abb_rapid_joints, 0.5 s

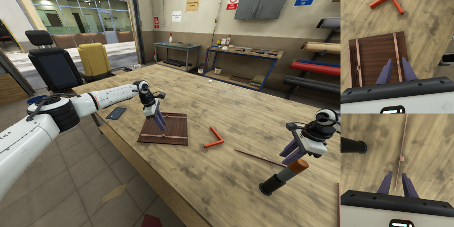R joints 80 52 -91 57 -90 79 -71, 549 -467 827, 0 0 -100, 97 -24 0, 34. L joints 81 28 -88 57 -77 72 -59, 611 150 865, 4 -36 -93, -99 -11 0, 34. Torso joints 356. Base. Camera 154 17 1337, 77 15 -62, 20 -98 0
T_ROB_R: MoveAbsJ [79.9,52.0,-91.3,57.0,-90.1,78.9,-70.8], vmax, fine, tool0;
T_ROB_R: g_MoveTo 34.0;
T_ROB_L: MoveAbsJ [81.5,28.3,-88.3,57.0,-76.7,71.9,-58.6], vmax, fine, tool0;
T_ROB_L: g_MoveTo 33.6;
Set_torso [356.2];
Set_base [0.0,0.0,0.0];

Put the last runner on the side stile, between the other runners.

T_ROB_R: MoveAbsJ [75.3,48.5,-91.3,50.5,-89.7,74.4,-73.7], vmax, fine, tool0;
T_ROB_R: g_MoveTo 19.0;
Set_base [0.0,0.1,0.0];
